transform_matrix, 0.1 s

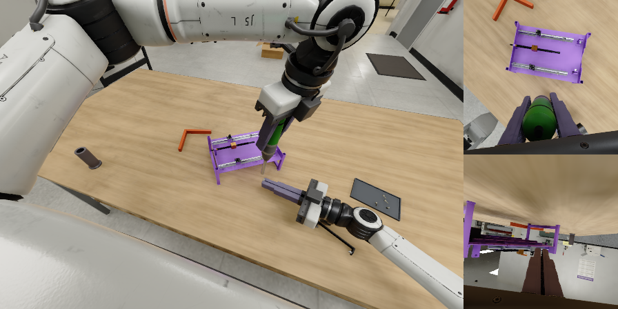R 434 1 79, 25 95 -18, -97 26 0, 2. L 449 28 253, 13 17 -98, 79 -61 -1, 37. Base. Head 18 50. Camera 144 24 542, 61 20 -76, 32 -95 0
right matrix: -0.045 -0.966 0.253 0.434 -0.174 0.257 0.951 0.001 -0.984 -0.001 -0.180 0.079; gripper: 0.002
left matrix: 0.600 0.790 0.126 0.449 0.771 -0.613 0.171 0.028 0.213 -0.006 -0.977 0.253; gripper: 0.037
base: 0.000 0.000 0.000
head: 0.321 0.867

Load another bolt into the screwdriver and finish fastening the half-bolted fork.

right gripper: 0.000
left matrix: 0.591 0.797 0.124 0.447 0.779 -0.604 0.168 0.027 0.209 -0.002 -0.978 0.242; gripper: 0.000
